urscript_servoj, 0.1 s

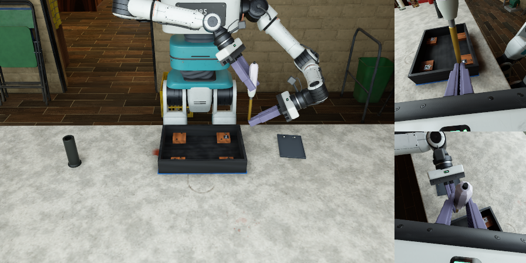R joints 107 7 -101 97 -96 44 -145, 462 180 259, 30 57 -76, 89 -46 0, 28. L joints 28 46 -26 82 110 -83 98, 461 191 104, -3 -86 -51, -100 3 0, 2. Torso joints 353. Base. Camera 1538 -31 781, -83 1 -56, 1 100 0
servoj([1.8751, 0.1288, -1.7683, 1.6958, -1.6775, 0.7642, -2.5226]) # right
rq_move(199) # right
servoj([0.4930, 0.8037, -0.4551, 1.4267, 1.9199, -1.4561, 1.7080]) # left
rq_move(251) # left
set_torso([0.353])
set_base([0.000, 0.000, 0.0000])

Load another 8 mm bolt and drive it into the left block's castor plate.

servoj([1.9172, 0.0896, -1.7920, 1.7303, -1.7917, 0.8107, -2.2550]) # right
rq_move(255) # right
servoj([0.3574, 0.8660, -0.3890, 1.5724, 1.9230, -1.2923, 1.8054]) # left
rq_move(255) # left
set_base([0.000, 0.000, -0.0002])
